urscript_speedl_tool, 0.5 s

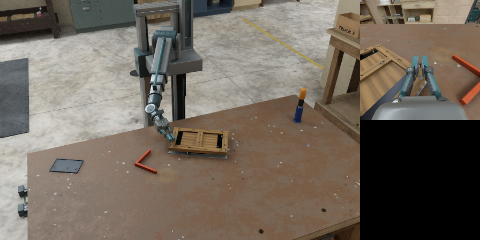R -66 1116 1463, 48 19 -86, -87 0 -49, 6. Base. Camera 1209, -1 56 83, 100 2 0

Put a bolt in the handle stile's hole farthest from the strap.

speedl(in_tool([-0.030, -0.010, 0.009, 0.01, 0.02, 0.00]), a=5)
rq_move(240)
set_base([0.000, 0.000, 0.000])
